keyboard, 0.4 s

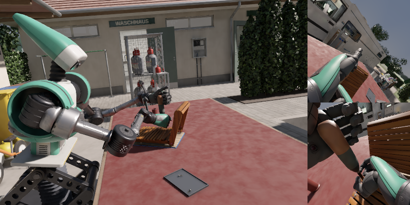R 21 409 1226, 4 57 82, 100 0 -5, 4, tips 18 33 106, 18 61 108, 7 43 75, -10 40 66, -22 39 59. L 24 251 1156, 11 7 -99, -98 16 -10, 0, tips 64 -95 80, 22 -58 88, 5 -60 93, -12 -56 88, -29 -52 76. Base. Camera 481, -2 22 97, 100 9 0

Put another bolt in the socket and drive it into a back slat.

L> a9 f4 w4 k5 e1 j5 index 0 -5 6 middle 0 -5 6 ring 0 -4 5 little 1 -3 5
